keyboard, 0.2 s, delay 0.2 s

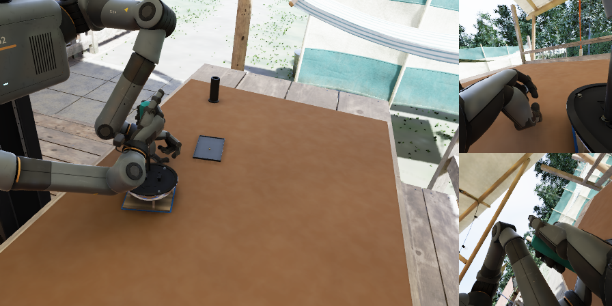R -196 456 908, -50 -35 79, 87 -17 47, 0, tips 71 93 78, 24 39 90, 6 27 75, -12 25 69. L -114 681 967, 57 77 -28, -77 40 -49, 2, tips 17 -33 108, 25 -59 109, 6 -44 75, -13 -40 67. Base. Camera 1478, 6 55 83, 99 -10 0

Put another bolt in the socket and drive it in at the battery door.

L> x1
